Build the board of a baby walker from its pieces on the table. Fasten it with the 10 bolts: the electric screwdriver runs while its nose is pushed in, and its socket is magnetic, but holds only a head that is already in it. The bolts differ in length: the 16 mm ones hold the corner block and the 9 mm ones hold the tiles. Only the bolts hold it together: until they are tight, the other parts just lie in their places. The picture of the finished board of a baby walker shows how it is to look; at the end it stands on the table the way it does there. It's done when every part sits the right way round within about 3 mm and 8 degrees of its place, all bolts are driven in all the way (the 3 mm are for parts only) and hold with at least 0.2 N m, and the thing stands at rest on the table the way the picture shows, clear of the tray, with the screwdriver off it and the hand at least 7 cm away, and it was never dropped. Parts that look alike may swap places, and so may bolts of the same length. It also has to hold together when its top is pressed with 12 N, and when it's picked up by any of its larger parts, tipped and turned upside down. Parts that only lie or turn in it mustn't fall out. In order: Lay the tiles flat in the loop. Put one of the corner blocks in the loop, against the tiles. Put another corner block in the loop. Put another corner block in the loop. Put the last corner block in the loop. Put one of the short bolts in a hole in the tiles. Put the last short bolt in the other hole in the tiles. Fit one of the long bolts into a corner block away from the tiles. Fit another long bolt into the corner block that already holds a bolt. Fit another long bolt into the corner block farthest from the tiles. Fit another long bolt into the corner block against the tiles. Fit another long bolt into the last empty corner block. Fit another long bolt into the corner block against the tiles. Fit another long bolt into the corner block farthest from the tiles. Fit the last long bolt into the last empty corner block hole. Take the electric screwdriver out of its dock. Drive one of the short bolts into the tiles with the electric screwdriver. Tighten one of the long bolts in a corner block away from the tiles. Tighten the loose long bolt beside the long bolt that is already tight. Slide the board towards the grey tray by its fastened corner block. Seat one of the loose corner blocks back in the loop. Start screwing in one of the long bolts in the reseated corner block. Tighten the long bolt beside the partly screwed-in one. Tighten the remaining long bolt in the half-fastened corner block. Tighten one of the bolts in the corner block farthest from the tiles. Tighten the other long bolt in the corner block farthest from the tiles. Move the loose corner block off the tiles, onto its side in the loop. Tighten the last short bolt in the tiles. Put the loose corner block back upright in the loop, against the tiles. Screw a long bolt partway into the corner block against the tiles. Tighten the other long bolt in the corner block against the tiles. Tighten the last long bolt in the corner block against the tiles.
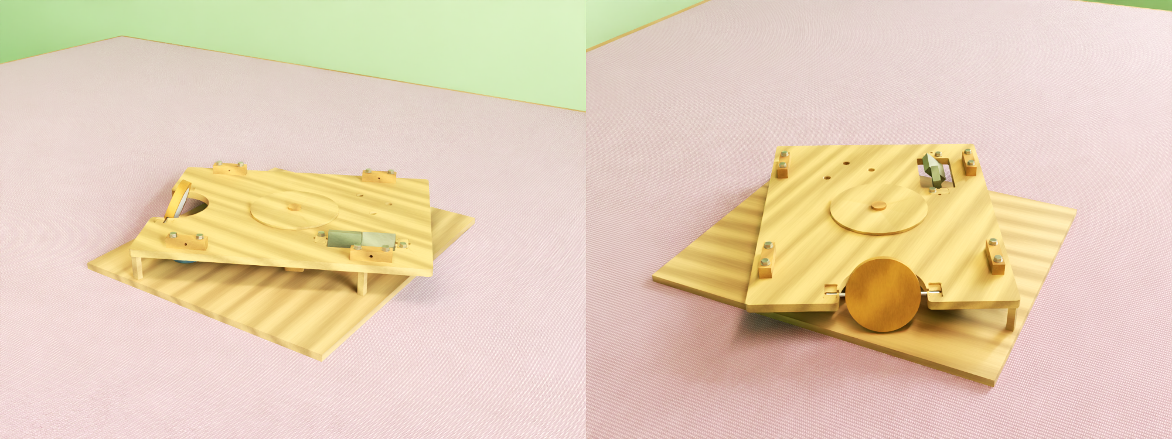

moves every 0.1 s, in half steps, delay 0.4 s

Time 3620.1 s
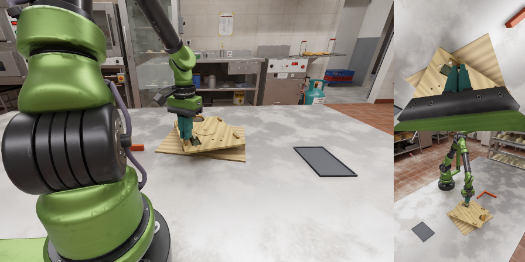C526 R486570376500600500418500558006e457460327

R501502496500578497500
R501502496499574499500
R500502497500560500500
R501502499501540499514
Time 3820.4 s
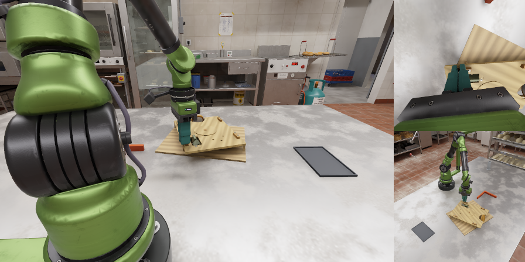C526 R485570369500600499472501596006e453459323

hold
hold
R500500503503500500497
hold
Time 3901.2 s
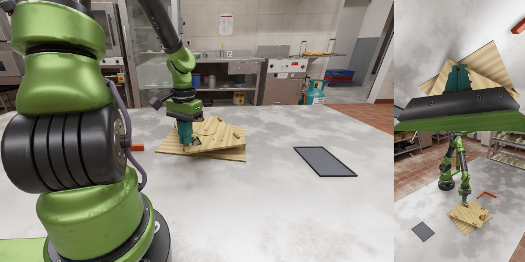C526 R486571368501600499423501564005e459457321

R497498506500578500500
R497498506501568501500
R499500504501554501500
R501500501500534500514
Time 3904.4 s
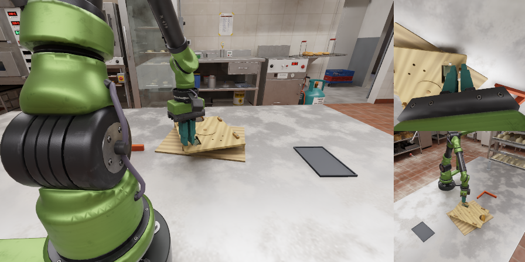C526 R487571368500600500419500442012e467456319

R503500503500422500500
R500500503500422500500
R500500503500422500500
R499500504500424500500
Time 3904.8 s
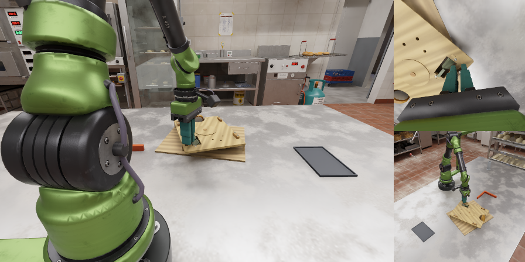C526 R488571369500600500463500407012e468457319

R499500504500424500500
R497500503500430500500
R499500501500446500500
R499500501500466500500
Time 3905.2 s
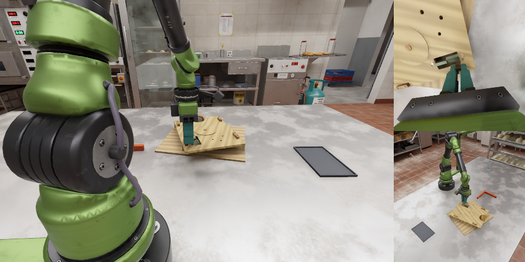C526 R488571370500600500519500402012e471457319

hold
R500500500500496500500
hold
hold
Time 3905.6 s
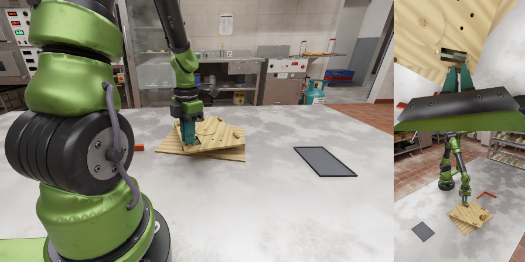C526 R487571371500600500558500419012e473457319

hold
hold
hold
hold
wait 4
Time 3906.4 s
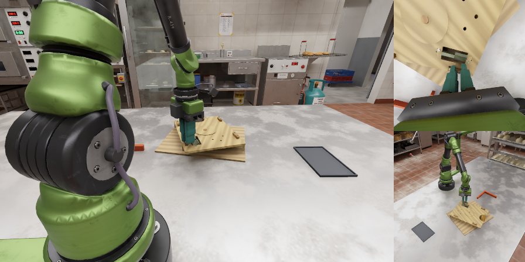C526 R487571371500600500563500423012e473457319

R500500500500500500497
hold
R500500500500500500508
hold
hold
R500500500500500500497
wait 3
R500500500500500500497
R500500500500504500500
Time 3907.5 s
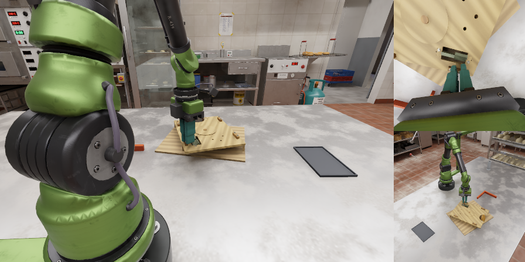C526 R487571371500600500563500423010e473457319

R500500500500516500500
R501500499500532500508
R501500499500554500500
R501500496500570500500
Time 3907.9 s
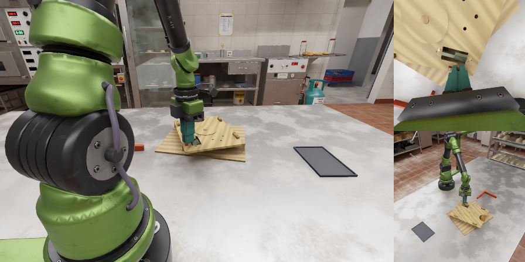C526 R487571371500600500563500423005e473457319

R501500496500576500500
R501500496500576500500
R498500496500578500500
R498500496500578500500
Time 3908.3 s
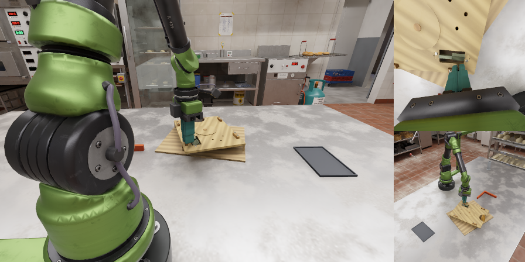C526 R488571370500600500544500410005e472457319

R498500496500578500500
R498500496500578500500
R498500496500578500500
R497500497500578500500
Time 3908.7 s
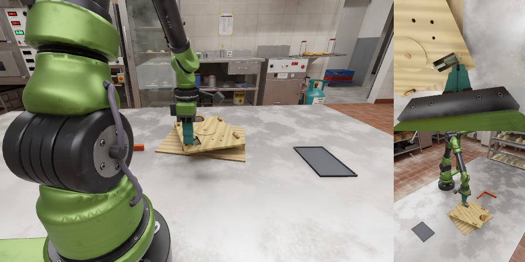C526 R488571369500600500489500401005e470457319

R497500497500576500500
R497502497500576500500e482502505
R497500497500578500500
R497500500500578500500
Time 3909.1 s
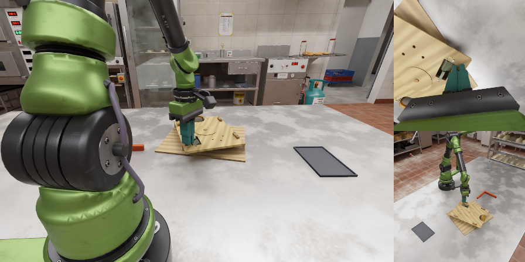C526 R487571369500600500436500423005e468456319

R497500500500578500500
R497500500500578500500
R499500501500578500500
R499500501500578500500
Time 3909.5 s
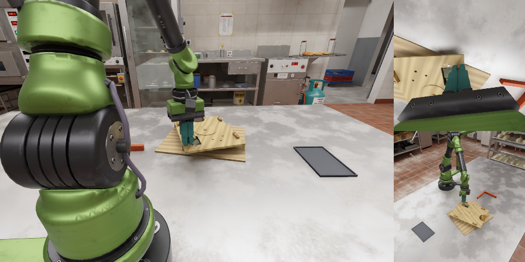C526 R487571368500600500405500469005e465456320

R499500501501578499500
R499500501501578499500
R500498503500578500500
R500498503500576500500
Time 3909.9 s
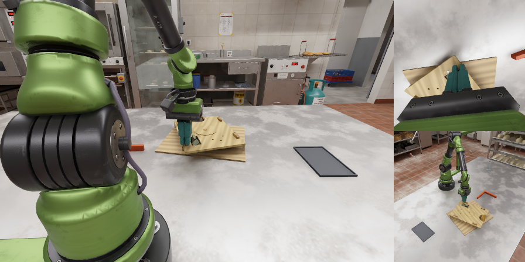C526 R486571368500600500403500526005e462457320

R499498504500576500500
R499500504500578500500
R499500504500578500500
R500500506501574499500e474508511
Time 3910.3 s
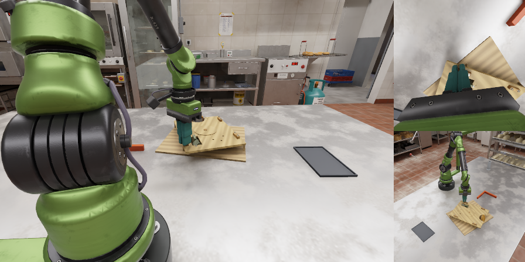C526 R485571368500600500433500575005e459457321

R500500506501562499500
R500500506500544500514
R500500503500524500507
hold
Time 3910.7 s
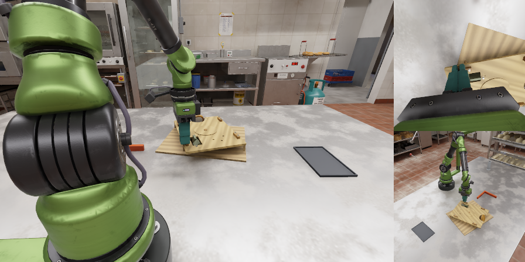C526 R485571369500600500484500599005e455458323

hold
hold
R500500503501498499497
R500500500500496500500
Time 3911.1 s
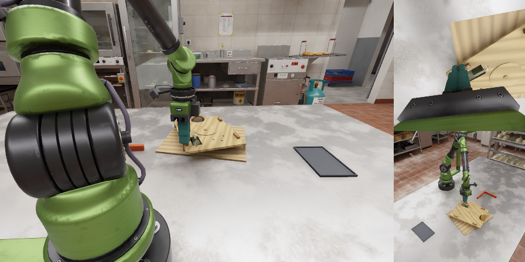C526 R485571370500600499519501598005e452460325

R499500499500484500500
R499500499500468500497
R500500497500446500500
R501500496500430500500
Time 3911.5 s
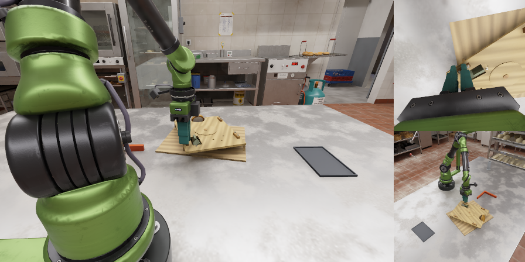C526 R485571370501600500519500598012e451460324

R503500497500424500500
R503500497499424501500
R503500497499422501500
R501500496500422500500
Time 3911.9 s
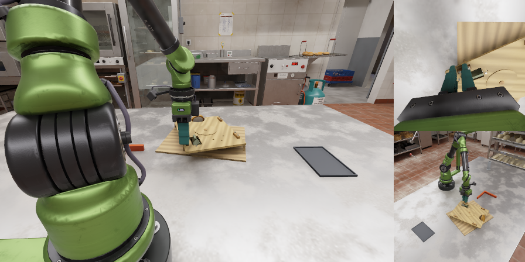C526 R485571370501600500496500600016e453459324

R501500496500422500500
R503500497500422500503
R504500498500422500500
R503500497500424500500
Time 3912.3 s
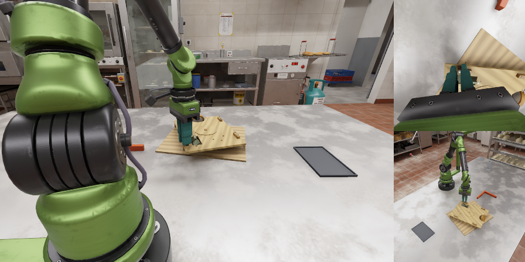C526 R485571369500600500443500582012e458458322

R504498498500424500500
R504498498500422500503
R504500501500422500497
R504500501500422500500
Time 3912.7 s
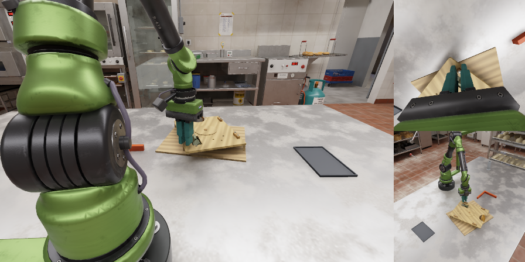C526 R486571368500600500407500537012e462457321

R504500504500422500500
R503500503500422500500
R501500501500424500500
R501498501500424500500
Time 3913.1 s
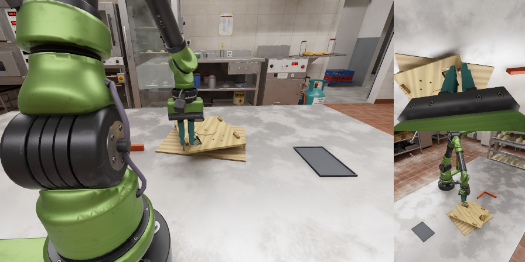C526 R487571368500600500402500481015e465456319

R503498503500422500500
R503500503500422500503
R502500504500422500500
R502500504500422500500
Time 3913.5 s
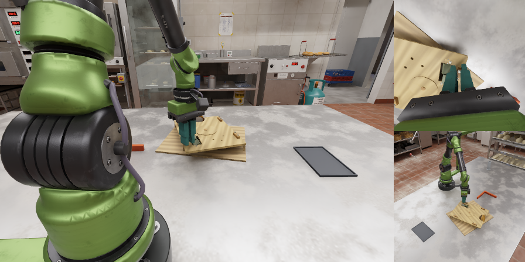C526 R487571368500600500428500431012e468456319

R502500504500424500500
R499500504500424500497
R499500504500422500500
R499500504500424500500
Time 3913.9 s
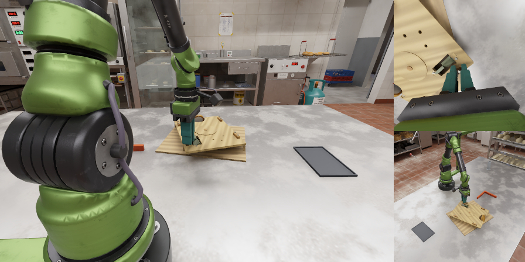C526 R488570369500600500477500403012e470456319

R499500501500438500500
R499500501500456500500e497500500
R499500501500476500500
hold
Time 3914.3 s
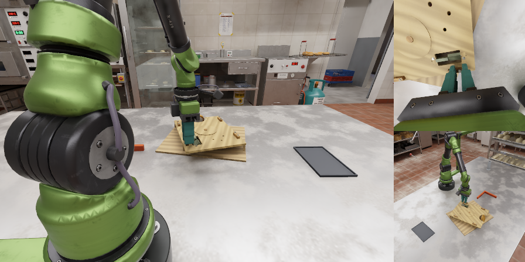C526 R488570370500600500533500406015e473457319

hold
R500500500500502500503
hold
R500500500500500500500
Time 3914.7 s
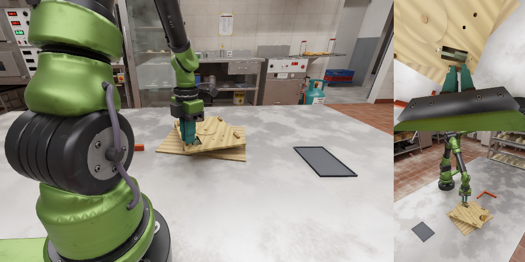C526 R487570371500600500563500422013e473457319

hold
R500500500500500500497
hold
hold
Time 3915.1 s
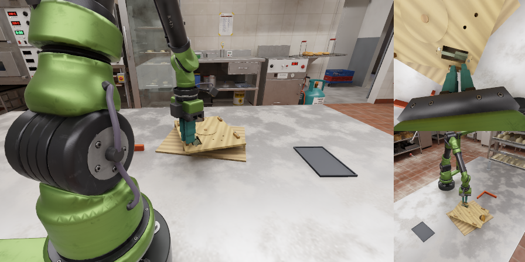C526 R487570371500600500563500422013e473457319

hold
hold
hold
hold
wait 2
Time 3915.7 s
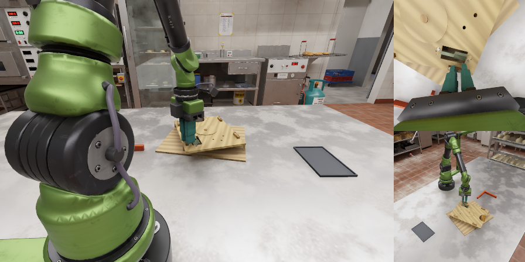C526 R487570370500600500563500422012e473457319

R500500500500500500503
hold
R500500500500500500497
hold
R500500500500500500497
hold
R500500500500500500497
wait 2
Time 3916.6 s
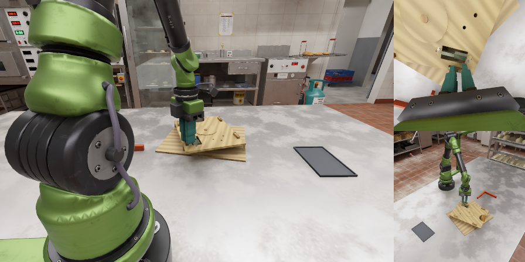C526 R487570370500600500563500422015e473457319

hold
R500500500500504500500
R500500500500516500500
R501500499500534500508
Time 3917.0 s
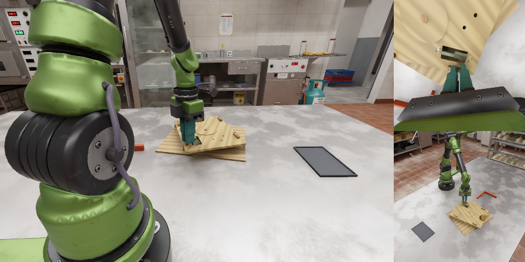C526 R487570370500600500563500422005e473457319

R501500499500556500500
R501500496500570500500
R501500496501576499500
R501502496500578500500
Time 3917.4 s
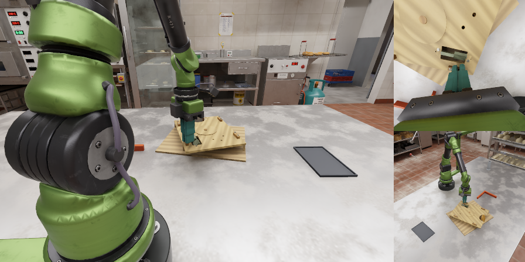C526 R487570370500600500559500419005e473457319

R501502496500578500500
R501500496499578499500
R500500494499578499500
R498500496500578500500
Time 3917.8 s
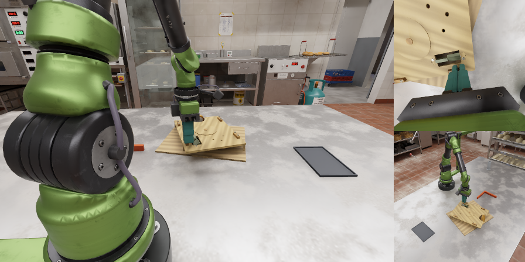C526 R488570370500600500516500401005e471457319

R498500496500578500500
R497500497500576500500
R497500497500576500500
R494502497500578500500
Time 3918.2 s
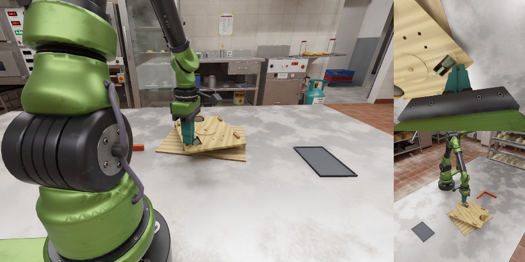C526 R488570369500600500459500409005e469456319

R494502497500578500500
R496502499499578501500
R496502499499578501500
R494502500500578500500
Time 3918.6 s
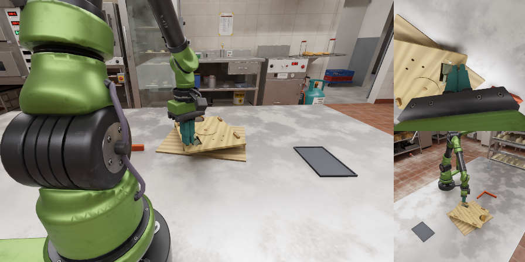C526 R487570368500600500417501445005e466456319

R494502500500576500500
R494502500500576500500
R496502502500578500500e479504508
R496502502501578501500
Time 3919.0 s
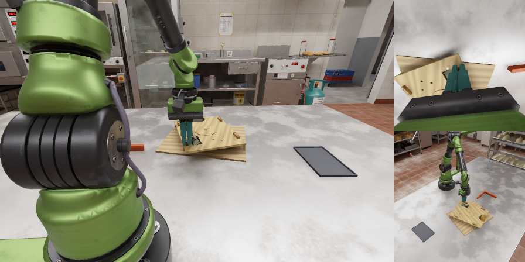C526 R487570368500600500400500499005e464457320

R496500502501578501500
R496500502500578500500
R496500502499578501500
R497500503499576501500
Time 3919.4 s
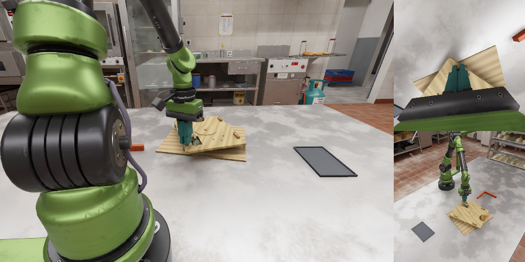C526 R486571368501600500416501554005e460457321

R497500503500576500500
R499500504500574500500
R499502504500560500500
R500502503500542500514
